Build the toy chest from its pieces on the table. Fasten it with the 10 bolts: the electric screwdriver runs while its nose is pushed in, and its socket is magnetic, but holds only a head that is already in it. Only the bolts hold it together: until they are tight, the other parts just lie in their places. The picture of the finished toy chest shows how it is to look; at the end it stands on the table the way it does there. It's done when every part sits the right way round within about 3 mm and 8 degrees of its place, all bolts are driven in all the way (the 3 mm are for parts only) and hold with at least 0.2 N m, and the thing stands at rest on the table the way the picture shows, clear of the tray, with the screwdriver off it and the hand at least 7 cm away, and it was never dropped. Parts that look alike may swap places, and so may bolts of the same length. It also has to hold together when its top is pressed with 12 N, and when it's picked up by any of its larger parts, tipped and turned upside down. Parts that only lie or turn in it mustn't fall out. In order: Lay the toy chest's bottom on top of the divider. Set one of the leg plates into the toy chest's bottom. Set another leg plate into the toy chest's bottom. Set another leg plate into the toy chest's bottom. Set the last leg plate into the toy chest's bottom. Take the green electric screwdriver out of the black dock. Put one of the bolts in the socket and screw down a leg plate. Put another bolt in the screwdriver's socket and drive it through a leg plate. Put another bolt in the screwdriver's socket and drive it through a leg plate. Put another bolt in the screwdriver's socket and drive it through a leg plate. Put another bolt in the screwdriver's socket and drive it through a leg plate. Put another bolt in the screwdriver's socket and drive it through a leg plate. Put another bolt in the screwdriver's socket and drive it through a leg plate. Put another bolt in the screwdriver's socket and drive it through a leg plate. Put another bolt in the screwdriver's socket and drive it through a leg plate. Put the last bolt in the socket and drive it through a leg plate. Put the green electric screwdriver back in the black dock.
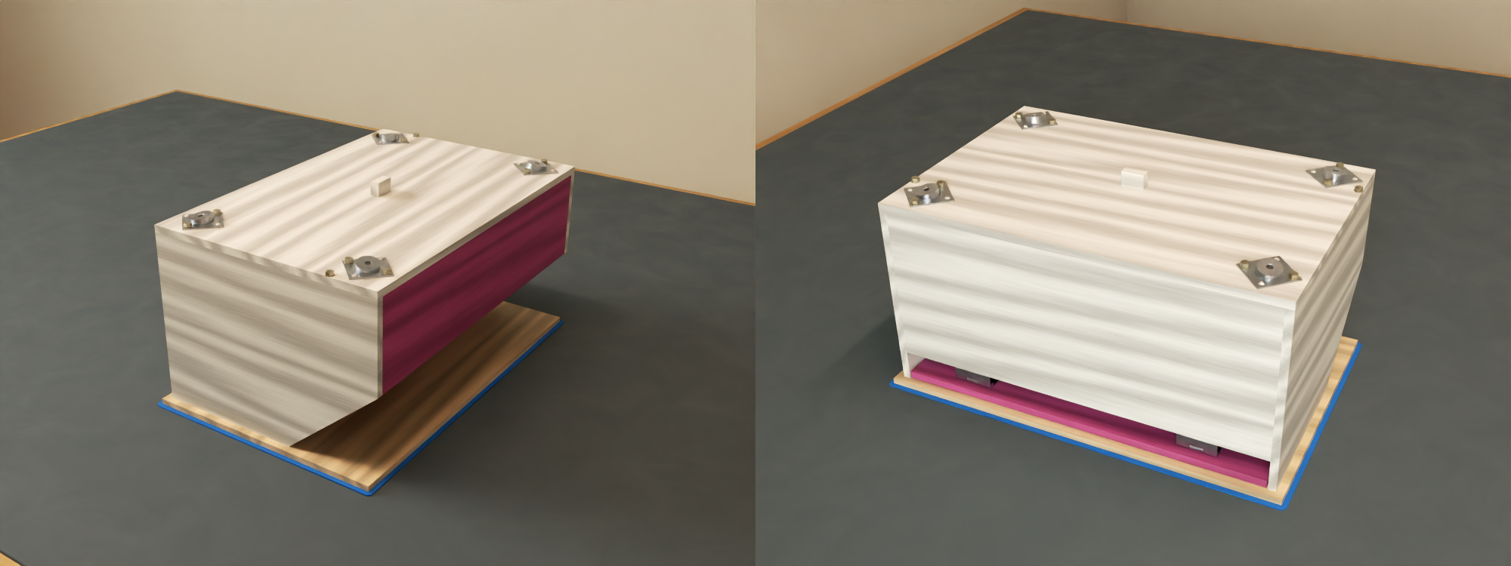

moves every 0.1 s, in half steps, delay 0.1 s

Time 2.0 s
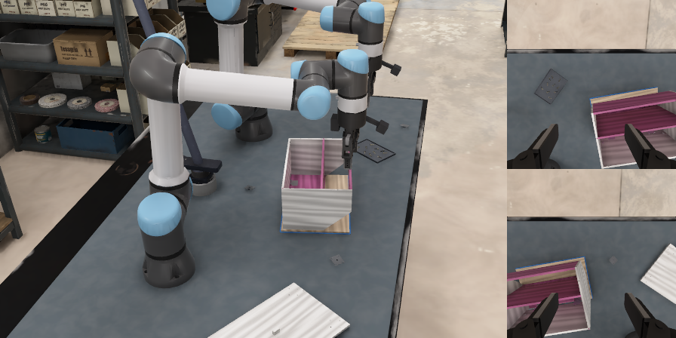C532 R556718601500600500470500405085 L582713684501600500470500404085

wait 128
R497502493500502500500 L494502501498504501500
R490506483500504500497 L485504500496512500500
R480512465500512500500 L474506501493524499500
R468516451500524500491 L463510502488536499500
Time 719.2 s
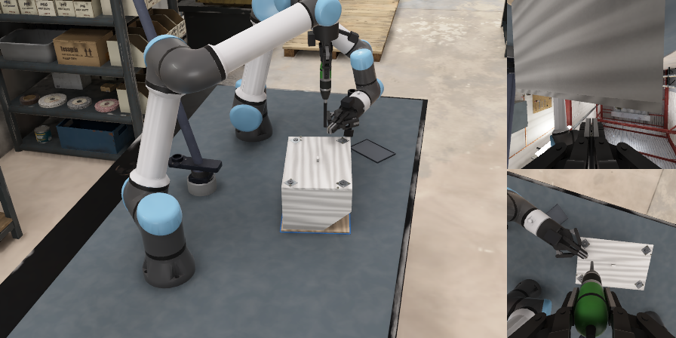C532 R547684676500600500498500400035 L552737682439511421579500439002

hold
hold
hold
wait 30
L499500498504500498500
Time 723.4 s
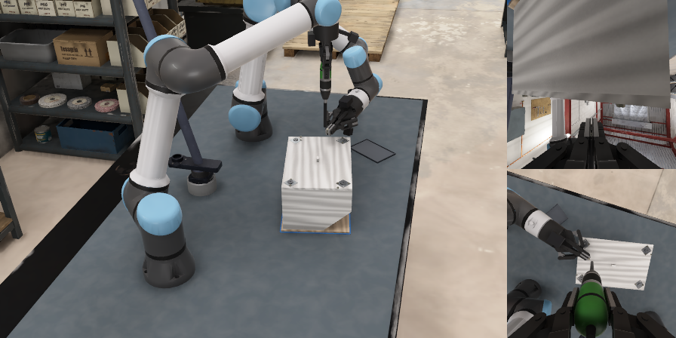C532 R547684676500600500498500400035 L551737680440519422579499439002

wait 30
R503498501
R505502506
R510506511
R513510514
R510510511
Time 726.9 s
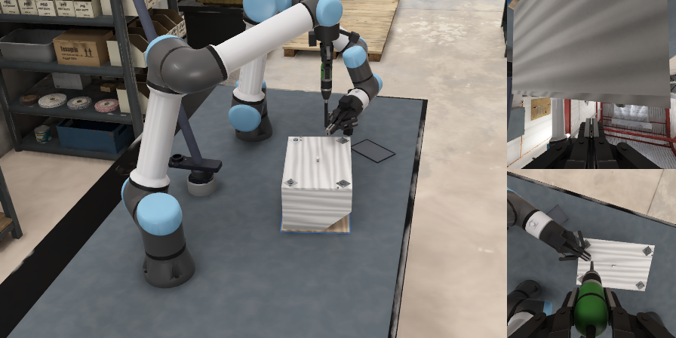C532 R548685677500600500498500400035 L551737680440519422579499439002

R505506506
R502502504
hold
hold
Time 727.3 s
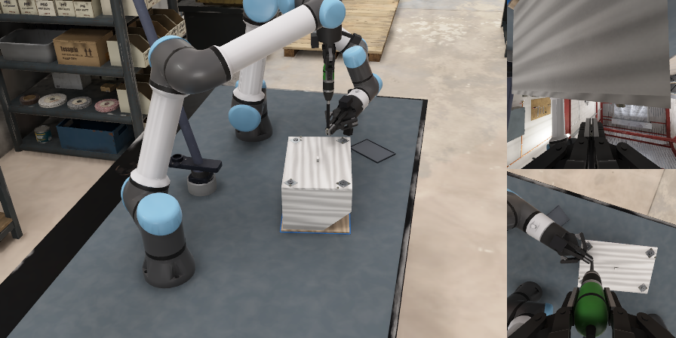C532 R549687679500600500498500400035 L551737680440519422579499439002

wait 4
R500500500
R499502498
R499504498500506500500
R500504500500522500500
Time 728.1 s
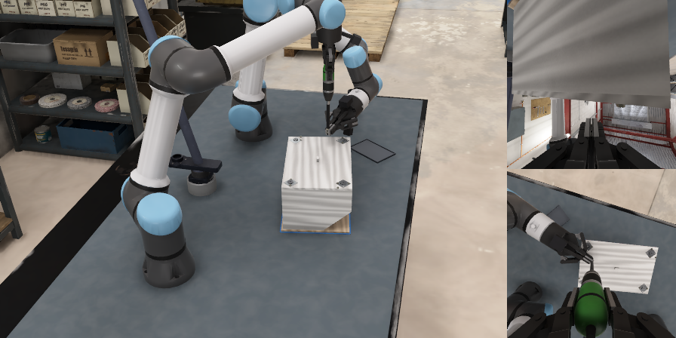C532 R549688679500600500498500400035 L551737680440519422579499439002

R500504500500534500500 L500498500
R500502500500538500500
R500502500500538500500
R500502500500538500500
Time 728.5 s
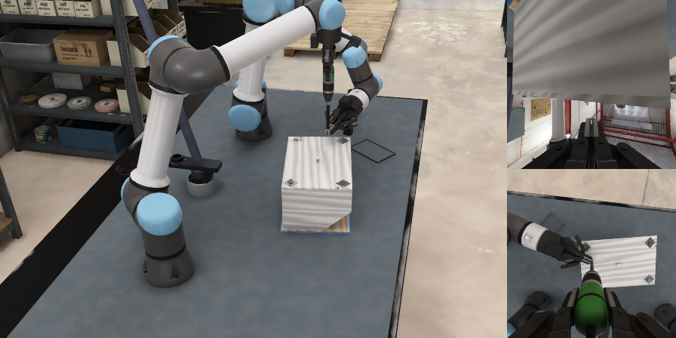C532 R549688679500600500473500404035 L551737680440519422579499439001

R499502498500538500500
R501500497500540500500
R501500497500540500500
R502502499500538500500
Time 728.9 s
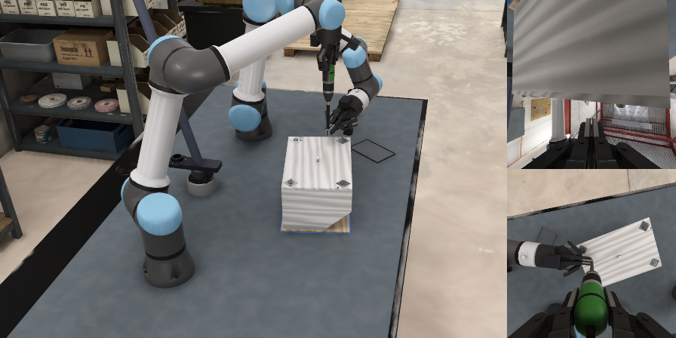C532 R550688678500600500446500416035 L551737680440519422579499439001

R500502500500538500500
R501500502500538500500
R500500500500538500500
R500500500500538500500
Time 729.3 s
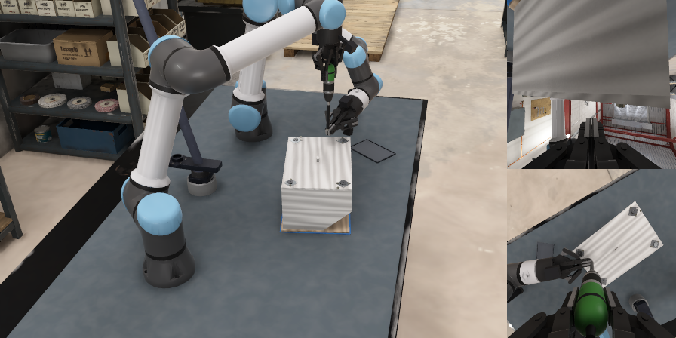C532 R550688678500600500424500435035 L551737680440519422579499439001

R499500498500538500500
R500500500500538500500
R499498498502538499500
R499500498500538500500
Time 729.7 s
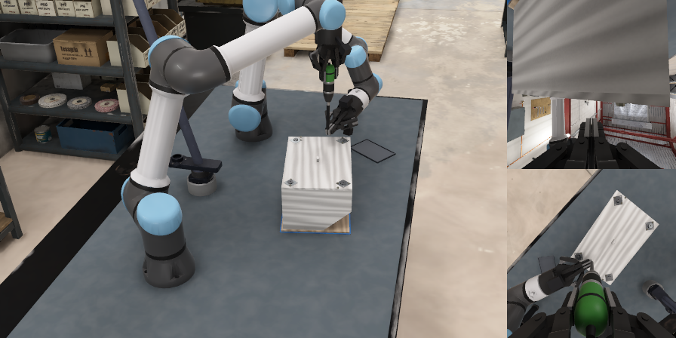C532 R550688678500600500409500459035 L551737680440519422579499439001

R500500500500530500500
R500500500500508500500
R500500500500492500500
R500500500500498500500
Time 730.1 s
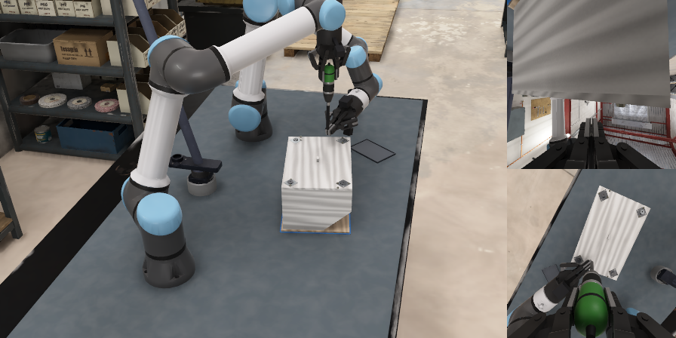C532 R549688678500600500404500473035 L551737680440519422579499439002

R500500500500504500500
R500500500500500500500
R500500500500496500500
R500500500500496500500
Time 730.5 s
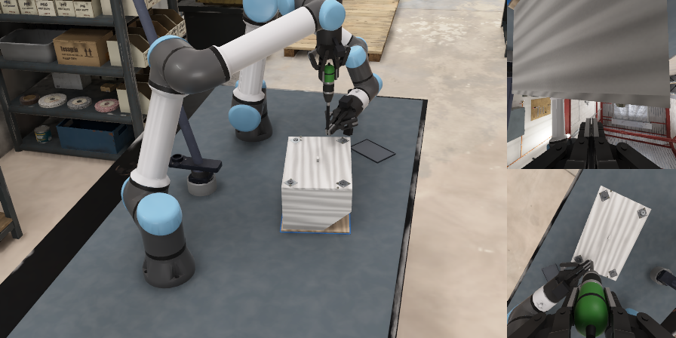C532 R549688678500600500404500472035 L551737680440519422579499439002

hold
hold
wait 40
L500500500500500500514
L500500500500500500507
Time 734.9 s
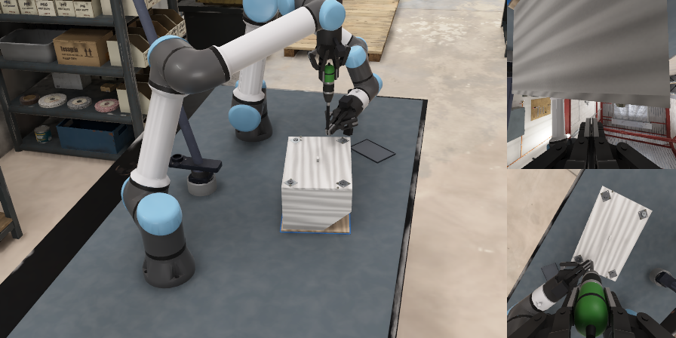C532 R549688678500600500404500471035 L551737680440519422579499439002

hold
hold
hold
R502494499 L504498505497502497500
